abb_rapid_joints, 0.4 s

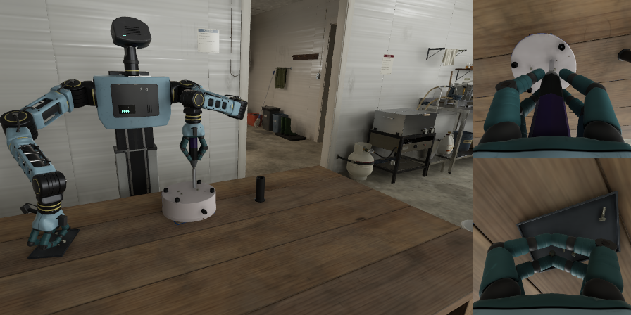R joints 65 43 -91 67 -106 77 61, 509 -340 774, -11 -16 -98, -84 55 0, 0, tips 19 -6 107, 19 4 108, -19 6 108, -19 -5 108. L joints 70 47 -67 115 -99 103 145, 424 164 990, 0 0 -100, 15 99 0, 20, tips 19 18 131, 19 -18 131, -19 -18 131, -19 18 131. Torso joints 719. Base. Camera 1443 -146 1320, -86 42 -30, 43 90 2
T_ROB_R: MoveAbsJ [65.3,43.2,-90.8,67.2,-106.1,76.5,61.5], vmax, fine, tool0;
T_ROB_R: g_MoveTo 0.0;
T_ROB_R: Set_thumb [18.6,-5.8,107.4];
T_ROB_R: Set_index [18.6,4.4,107.5];
T_ROB_R: Set_middle [-18.6,5.5,108.1];
T_ROB_R: Set_ring [-18.6,-5.1,108.0];
T_ROB_L: MoveAbsJ [69.9,47.3,-66.7,115.1,-98.9,103.1,145.3], vmax, fine, tool0;
T_ROB_L: g_MoveTo 20.1;
T_ROB_L: Set_thumb [18.6,17.8,131.4];
T_ROB_L: Set_index [18.6,-18.5,131.2];
T_ROB_L: Set_middle [-18.6,-18.5,131.2];
T_ROB_L: Set_ring [-18.6,18.1,131.2];
Set_torso [719.0];
Set_base [0.0,0.0,0.0];

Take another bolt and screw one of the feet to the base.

T_ROB_R: Set_thumb [18.6,1.2,102.4];
T_ROB_R: Set_index [18.6,-6.4,98.6];
T_ROB_R: Set_middle [-18.6,-5.5,98.1];
T_ROB_R: Set_ring [-18.6,5.8,98.0];
T_ROB_L: MoveAbsJ [69.7,47.4,-66.8,115.1,-99.1,102.9,145.3], vmax, fine, tool0;
T_ROB_L: g_MoveTo 10.3;
T_ROB_L: Set_thumb [18.6,12.1,129.4];
T_ROB_L: Set_index [18.6,-9.9,128.7];
T_ROB_L: Set_middle [-18.6,-10.0,128.7];
T_ROB_L: Set_ring [-18.6,10.0,128.7];
Set_base [-0.1,0.0,0.0];
